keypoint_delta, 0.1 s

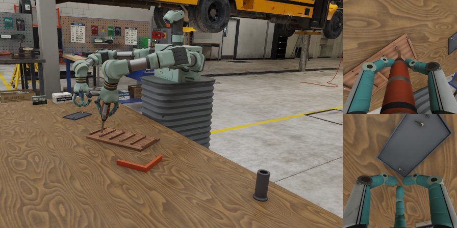R -537 457 1762, 0 100 0, -96 0 27, 14, tips 0 -15 133, 13 8 133, -13 8 132. L -291 369 1289, -24 92 32, -86 -35 38, 25, tips 0 21 145, 17 -10 145, -18 -10 145. Base. Camera 502, 1 27 96, 100 -4 0

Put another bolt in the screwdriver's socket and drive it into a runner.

R500500500495500501504500499t500500500i500500500m501500500 L500484500513504494487494505t501475485i465522469m538515469
